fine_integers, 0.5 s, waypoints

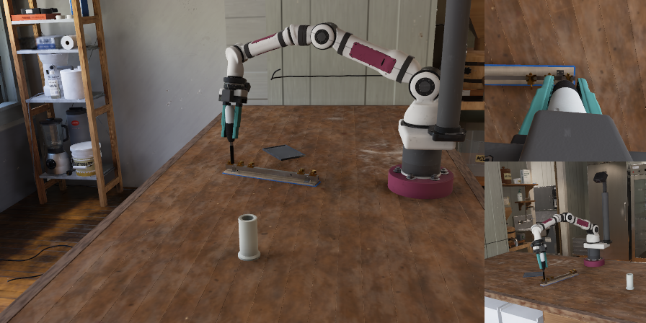R 556 -82 127, 9 23 -97, 93 -36 0, 30. Camera 206 1356 516, 20 -93 -31, -98 -20 -4
55597,-8150,12677,-24664,-16856,-3078,3015

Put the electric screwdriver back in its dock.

55597,-8151,13077,-24619,-16850,-3089,0
